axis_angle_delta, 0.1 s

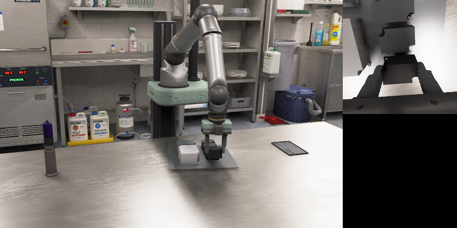R 593 -15 63, 0 0 -100, 23 97 0, 53. Base. Camera 1755 -597 595, -91 31 -29, 32 95 2

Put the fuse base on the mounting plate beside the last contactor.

position: -0.1 0.0 -0.9; rotation: 0.18 -0.52 -0.83 0.1; gripper: 4.3
base: 0.0 0.0 0.0
